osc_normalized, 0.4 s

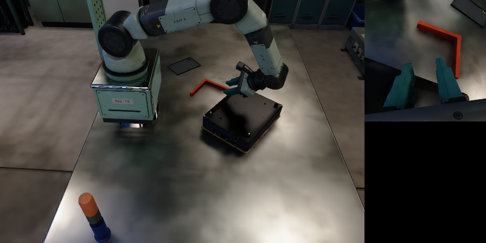R 387 48 113, -63 45 -63, 21 88 42, 32. Camera 266 -872 831, -5 70 -71, 100 7 -1

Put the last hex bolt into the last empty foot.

[-0.051, 0.206, -0.011, -0.002, -0.177, 0.416, 0.32]
